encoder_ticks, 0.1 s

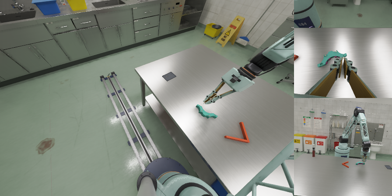R joints -5 38 113 21 54 22, 601 144 75, -38 25 -89, 54 84 0, 6. Torso joints 8. Base. Head 38 56. Camera 36 254 666, 44 35 -83, 62 -79 0
1993,2478,3328,2286,2664,2297,6,8,0,0,2048,2482,2683

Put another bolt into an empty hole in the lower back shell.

1997,2484,3326,2293,2669,2279,6,8,0,0,2048,2482,2683
